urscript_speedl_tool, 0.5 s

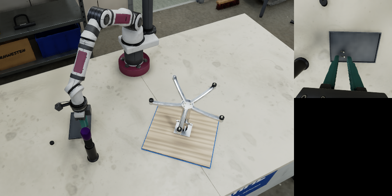R -272 985 695, 0 100 0, -4 0 100, 23. Camera 1014, 0 75 66, 100 0 0

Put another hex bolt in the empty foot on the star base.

speedl(in_tool([0.000, 0.001, 0.022, 0.01, 0.00, -0.05]), a=5)
rq_move(193)
